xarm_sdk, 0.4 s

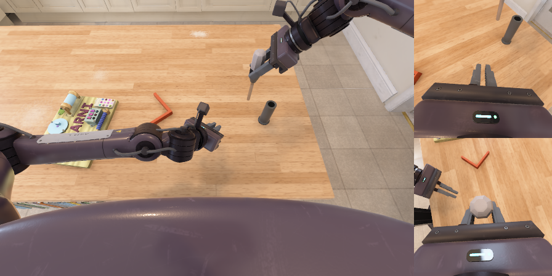R 555 -141 257, 11 59 -80, 98 -18 0, 34. L 442 -29 116, 63 -44 -64, -58 -82 0, 9. Base. Head 0 62. Camera 121 -1 650, 47 0 -89, 0 -100 0
right.set_servo_cartesian([555.0, -141.2, 256.9, -179.9, -36.6, 79.4])
right.set_gripper_position(265)
left.set_servo_cartesian([442.5, -29.1, 116.2, -179.6, -49.9, -35.6])
left.set_gripper_position(72)
base.move(0.0, 0.0, 0.0)
head.move(-0.1, 62.0)

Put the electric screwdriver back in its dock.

right.set_servo_cartesian([549.6, -211.7, 268.6, -179.7, -36.9, 64.6])
right.set_gripper_position(0)
left.set_servo_cartesian([442.4, -29.4, 116.2, -179.6, -49.9, -35.5])
left.set_gripper_position(75)
base.move(-0.1, 0.2, 0.0)
head.move(0.0, 61.9)
